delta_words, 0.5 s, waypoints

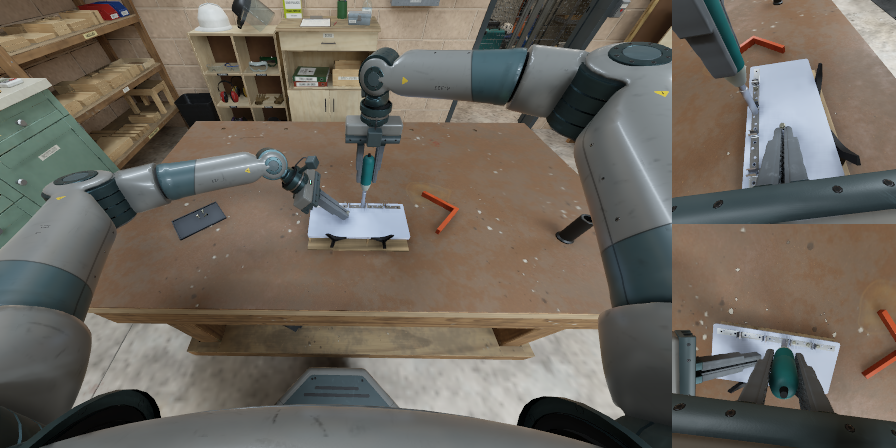R 87 413 516, 0 100 0, 100 0 -1, 32. L 23 518 469, 71 71 -1, -1 0 -100, 3. Base. Camera 578, 0 77 64, 100 0 0

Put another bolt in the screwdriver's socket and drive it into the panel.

R left 7 up 38 near 8 cw 5 close 32 L down 4 tipaway 0 close 3 B500500500
